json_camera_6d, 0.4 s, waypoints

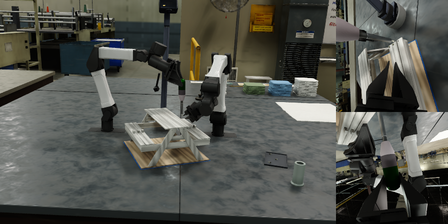R 67 -138 1641, 88 45 -15, 28 -25 93, 35. L 89 19 1618, -71 47 52, 58 81 6, 14. Camera 589, 3 -96 -27
{"right": {"position": [0.067, -0.138, 1.641], "rotation": [-0.377, 0.860, 0.345, 0.282, -0.247, 0.927], "gripper": 0.035}, "left": {"position": [0.089, 0.019, 1.618], "rotation": [0.396, -0.345, 0.851, 0.583, 0.811, 0.057], "gripper": 0.014}}

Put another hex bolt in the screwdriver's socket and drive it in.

{"right": {"position": [0.067, -0.136, 1.644], "rotation": [-0.382, 0.852, 0.357, 0.296, -0.254, 0.921], "gripper": 0.025}, "left": {"position": [0.085, 0.019, 1.626], "rotation": [0.451, -0.304, 0.839, 0.557, 0.830, 0.001], "gripper": 0.014}}
